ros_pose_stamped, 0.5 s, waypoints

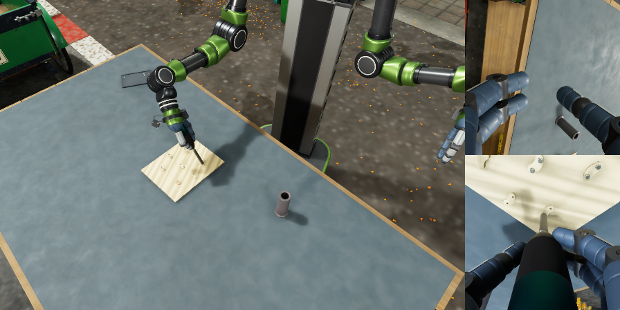R 585 -221 124, -4 36 -93, -87 -47 -14, 21, tips 0 -21 145, 12 17 146, -12 17 146. L 400 542 257, 54 -8 -84, 82 -15 55, 26, tips 0 22 146, 12 -21 147, -12 -21 147. Base. Camera 1194 251 992, -56 -28 -78, -44 90 0
right_pose: {position: {x: 0.5854, y: -0.2205, z: 0.1243}, orientation: {x: -0.849, y: 0.495, z: 0.111, w: 0.146}}
right_gripper: {position: 0.0213}
right_thumb: {thumb_x: 0.0000, thumb_y: -0.0210, thumb_z: 0.1446}
right_index: {index_x: 0.0115, index_y: 0.0173, index_z: 0.1461}
right_middle: {middle_x: -0.0115, middle_y: 0.0175, middle_z: 0.1459}
left_pose: {position: {x: 0.4004, y: 0.5418, z: 0.2571}, orientation: {x: 0.736, y: 0.614, z: 0.190, w: 0.214}}
left_gripper: {position: 0.0258}
left_thumb: {thumb_x: 0.0000, thumb_y: 0.0221, thumb_z: 0.1456}
left_index: {index_x: 0.0115, index_y: -0.0209, index_z: 0.1468}
left_middle: {middle_x: -0.0115, middle_y: -0.0207, middle_z: 0.1467}
base: {forward: 0.0000, left: 0.0000, turn_left: 0.000}

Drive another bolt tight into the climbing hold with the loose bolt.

right_pose: {position: {x: 0.4989, y: -0.3866, z: 0.1575}, orientation: {x: -0.755, y: 0.632, z: 0.105, w: 0.140}}
right_gripper: {position: 0.0073}
right_thumb: {thumb_x: 0.0000, thumb_y: -0.0011, thumb_z: 0.1374}
right_index: {index_x: 0.0115, index_y: 0.0011, index_z: 0.1402}
right_middle: {middle_x: -0.0115, middle_y: -0.0016, middle_z: 0.1377}
left_pose: {position: {x: 0.4003, y: 0.5415, z: 0.2573}, orientation: {x: 0.736, y: 0.614, z: 0.190, w: 0.214}}
left_gripper: {position: 0.0253}
left_thumb: {thumb_x: 0.0000, thumb_y: 0.0222, thumb_z: 0.1456}
left_index: {index_x: 0.0115, index_y: -0.0202, index_z: 0.1468}
left_middle: {middle_x: -0.0115, middle_y: -0.0207, middle_z: 0.1466}
base: {forward: 0.0000, left: -0.0001, turn_left: 0.000}
